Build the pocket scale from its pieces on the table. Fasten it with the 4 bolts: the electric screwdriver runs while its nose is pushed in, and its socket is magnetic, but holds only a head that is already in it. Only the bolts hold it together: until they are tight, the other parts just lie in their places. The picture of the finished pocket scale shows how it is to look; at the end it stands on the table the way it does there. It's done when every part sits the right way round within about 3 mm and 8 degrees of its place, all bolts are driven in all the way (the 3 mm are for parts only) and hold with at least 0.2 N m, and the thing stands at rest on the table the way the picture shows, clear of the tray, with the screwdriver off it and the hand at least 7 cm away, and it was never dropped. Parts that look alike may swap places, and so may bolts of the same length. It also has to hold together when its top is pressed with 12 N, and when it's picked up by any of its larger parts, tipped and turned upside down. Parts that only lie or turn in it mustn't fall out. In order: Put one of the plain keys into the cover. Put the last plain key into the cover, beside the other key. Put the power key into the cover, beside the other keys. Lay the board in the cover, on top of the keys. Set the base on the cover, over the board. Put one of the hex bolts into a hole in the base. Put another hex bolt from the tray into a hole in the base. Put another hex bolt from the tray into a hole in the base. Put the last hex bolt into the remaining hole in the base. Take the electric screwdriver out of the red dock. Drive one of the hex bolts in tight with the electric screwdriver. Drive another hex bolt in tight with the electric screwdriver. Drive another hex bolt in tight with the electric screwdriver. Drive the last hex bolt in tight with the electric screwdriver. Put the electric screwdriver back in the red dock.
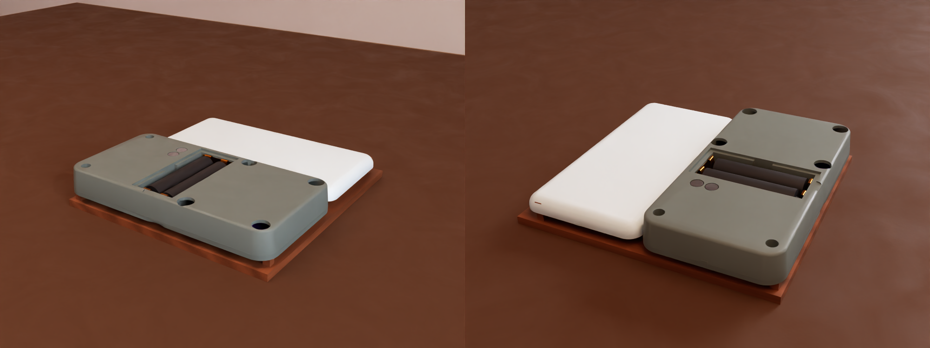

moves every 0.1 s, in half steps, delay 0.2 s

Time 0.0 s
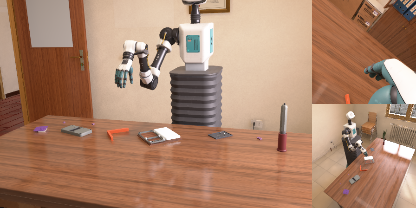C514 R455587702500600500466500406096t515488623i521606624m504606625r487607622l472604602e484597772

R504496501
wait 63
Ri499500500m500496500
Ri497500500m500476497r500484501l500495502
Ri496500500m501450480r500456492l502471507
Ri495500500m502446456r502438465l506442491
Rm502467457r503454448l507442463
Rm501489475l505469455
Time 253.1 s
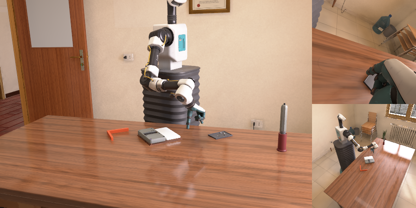C514 R551644683501600501573499568071t515488623i515606624m506543575r490540566l479539560e489589729

hold
hold
hold
hold
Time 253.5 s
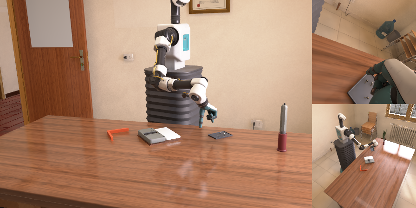C514 R563644685501600501569499572071t515488623i515606624m506543575r490540566l479539560e498588727

hold
hold
hold
hold
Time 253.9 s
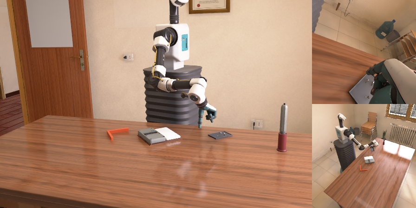C514 R562644685501600501569498572071t515488623i515606624m506543575r490540566l479539560e499589727

hold
hold
hold
hold
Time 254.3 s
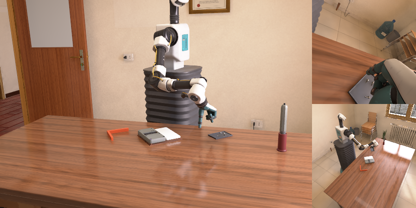C514 R562644685501600501569498572071t515488623i515606624m506543575r490540566l479539560e499589727

R506498499500506500500t500515501i500489502
R515498490502514502500t500517499i500489502
R525498481503524505500t499515496i500488501
R533498476505530505500t500511489
R534500474505534505500t500511485i500498498
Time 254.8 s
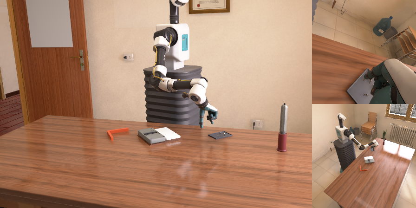C514 R563644684501600501572499569054t516500624i515594627m506543575r490540566l479539560e500589727

R536500473505536505500t501512487i500494489
R534500472505536505500t501513493i500491485
R534500470505536505500i501490484
R532500476506532503500t501512500i501490491
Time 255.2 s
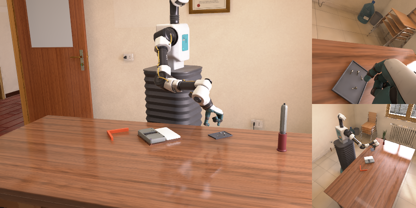C514 R571645678498600507588499547031t516518608i515584620m506543575r490540566l479539560e508589726

R527498479504528503500t501510499i502490496
R522498485502522502500t501504499i501491499
R520498489502518502500i501488500
R515496492502514500500t500502500i500495500
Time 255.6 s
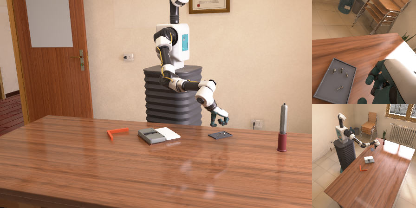C514 R578645672497599512597500526011t517531606i517571608m506543575r490540566l479539560e515587725

Ri501495500
Rt500497500i501497499l500500499
R499496504t501502497i502490496m500500498r500501498l500501498
Rt501510494i502485492m500500497r500500497l501500497
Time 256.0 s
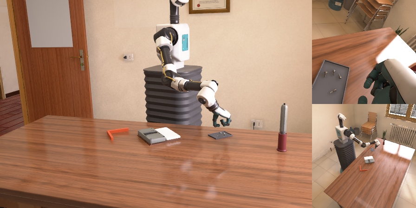C514 R580646671498599514598500518005t517533606i518563608m506543575r490540566l479539560e518587725

Rt502516492i503484491m500500497r500500497l501500497
Rt501513495i502491496m500500497r500500497l501500497
Rt499495504i498509506m500500502r500500502l500500502
Ri498509505m500500502r500500502l500500502
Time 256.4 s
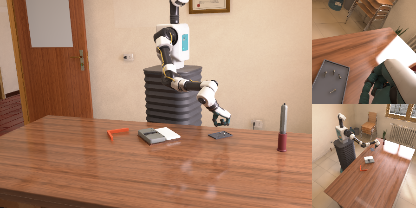C514 R580646671498599513598500518000t519539602i520551602m506543571r490540563l479539557e518587725

Rt499493503
Rm500501502r500500502l500500502
hold
Rm500500501l500500501
